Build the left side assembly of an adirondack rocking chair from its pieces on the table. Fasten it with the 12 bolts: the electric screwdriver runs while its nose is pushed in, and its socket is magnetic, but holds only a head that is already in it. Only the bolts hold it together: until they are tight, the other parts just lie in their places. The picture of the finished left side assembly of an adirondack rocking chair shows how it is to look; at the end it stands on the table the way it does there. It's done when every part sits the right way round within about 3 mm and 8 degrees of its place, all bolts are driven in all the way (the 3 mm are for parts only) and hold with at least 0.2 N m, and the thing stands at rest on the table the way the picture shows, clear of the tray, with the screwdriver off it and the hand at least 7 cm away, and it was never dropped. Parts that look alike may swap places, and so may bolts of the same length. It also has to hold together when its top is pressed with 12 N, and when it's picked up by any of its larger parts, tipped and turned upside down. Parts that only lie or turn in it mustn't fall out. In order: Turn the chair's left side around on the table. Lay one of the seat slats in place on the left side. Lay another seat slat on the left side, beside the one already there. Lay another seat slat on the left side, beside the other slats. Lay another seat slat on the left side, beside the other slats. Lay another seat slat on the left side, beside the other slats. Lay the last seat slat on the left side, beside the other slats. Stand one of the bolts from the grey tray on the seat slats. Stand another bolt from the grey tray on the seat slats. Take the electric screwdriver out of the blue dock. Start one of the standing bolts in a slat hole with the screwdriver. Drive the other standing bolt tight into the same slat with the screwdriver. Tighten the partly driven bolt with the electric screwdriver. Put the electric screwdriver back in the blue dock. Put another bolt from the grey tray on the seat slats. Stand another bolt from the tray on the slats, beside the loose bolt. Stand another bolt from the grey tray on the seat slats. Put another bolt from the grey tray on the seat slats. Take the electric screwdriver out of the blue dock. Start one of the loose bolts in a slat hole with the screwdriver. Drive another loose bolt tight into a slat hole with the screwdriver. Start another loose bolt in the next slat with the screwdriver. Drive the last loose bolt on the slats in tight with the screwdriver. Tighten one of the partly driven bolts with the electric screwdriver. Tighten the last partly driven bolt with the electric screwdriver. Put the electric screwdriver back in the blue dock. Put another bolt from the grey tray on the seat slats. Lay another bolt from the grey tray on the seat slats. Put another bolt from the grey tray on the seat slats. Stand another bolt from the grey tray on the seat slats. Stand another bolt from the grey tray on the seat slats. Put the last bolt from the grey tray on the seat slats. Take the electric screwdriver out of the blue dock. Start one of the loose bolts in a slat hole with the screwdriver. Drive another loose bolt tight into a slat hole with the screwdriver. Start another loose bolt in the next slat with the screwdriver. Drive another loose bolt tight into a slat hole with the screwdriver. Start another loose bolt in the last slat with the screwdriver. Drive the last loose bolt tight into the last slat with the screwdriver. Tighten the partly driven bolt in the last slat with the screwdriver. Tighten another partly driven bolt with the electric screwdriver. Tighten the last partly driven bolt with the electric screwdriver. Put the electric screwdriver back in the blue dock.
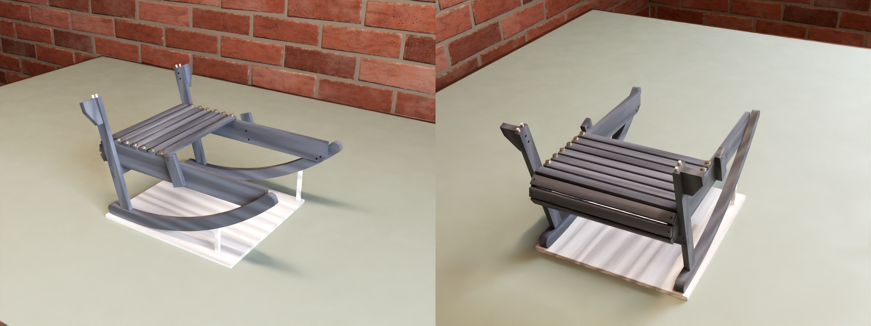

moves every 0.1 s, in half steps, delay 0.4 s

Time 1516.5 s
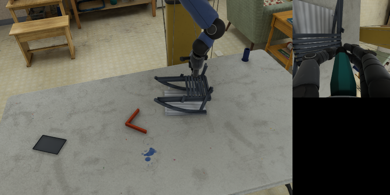C542 R549703534499583555502445583018t500477676i515515677m485519677e508570572

R531474485463500498500
R529476486463500498500
R529478486466502498500
R527480487470502499500
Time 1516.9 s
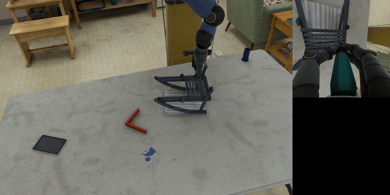C542 R554700530499593537501463593018t500477676i515515677m485519677e497563573

R521484492476500499500
R515488495482500499500
R510490498487500499500
hold
